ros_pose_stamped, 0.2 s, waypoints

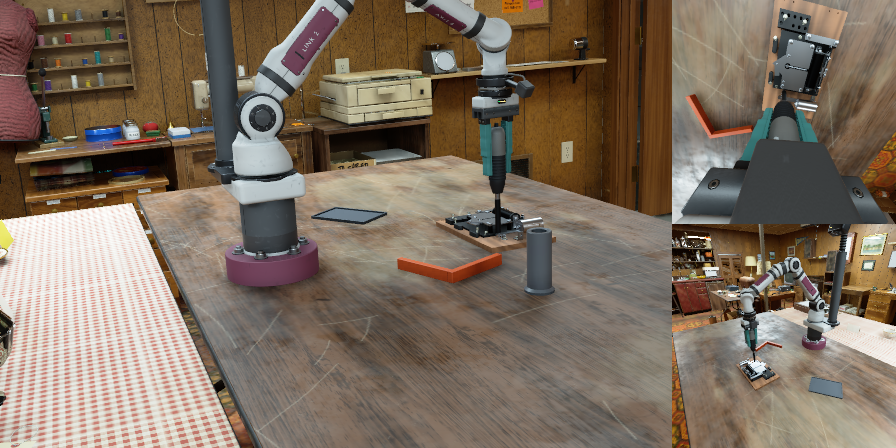R 445 -41 147, 0 -1 -100, 99 11 0, 32. Camera -315 -1402 450, 29 92 -25, 95 -32 -7
pose: {position: {x: 0.4453, y: -0.0412, z: 0.1474}, orientation: {x: 0.667, y: 0.745, z: -0.006, w: 0.004}}
gripper: {position: 0.0322}

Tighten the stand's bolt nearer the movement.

pose: {position: {x: 0.4451, y: -0.0412, z: 0.1453}, orientation: {x: 0.667, y: 0.745, z: -0.005, w: 0.004}}
gripper: {position: 0.0003}
